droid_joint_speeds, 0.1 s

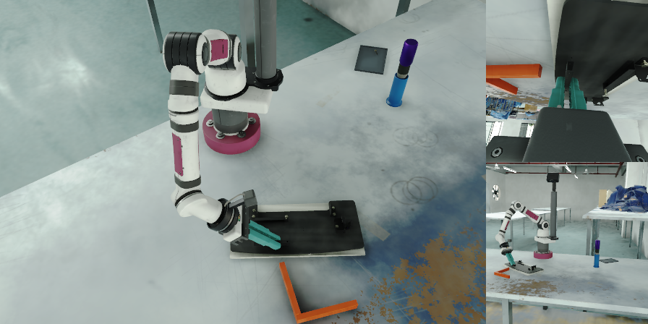R joints -3 51 105 44 61 14, 357 188 36, -14 68 -72, -98 -21 0, 6. Camera 812 264 857, -63 -18 -76, -21 98 -6

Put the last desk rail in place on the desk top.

[0.01, 0.07, -0.05, -0.05, 0.06, -0.04, 0.95]
